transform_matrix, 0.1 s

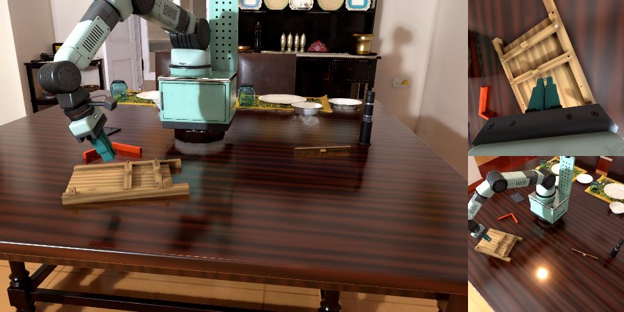R 530 -126 97, -27 32 -91, 96 12 -24, 6. Camera 1436 313 429, -94 -12 -33, -13 99 1
matrix: -0.029 0.964 -0.265 0.530 0.939 0.117 0.323 -0.126 0.342 -0.240 -0.909 0.097; gripper: 0.006

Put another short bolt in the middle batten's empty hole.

matrix: -0.222 0.958 -0.182 0.562 0.888 0.275 0.369 -0.100 0.404 -0.080 -0.911 0.078; gripper: 0.000
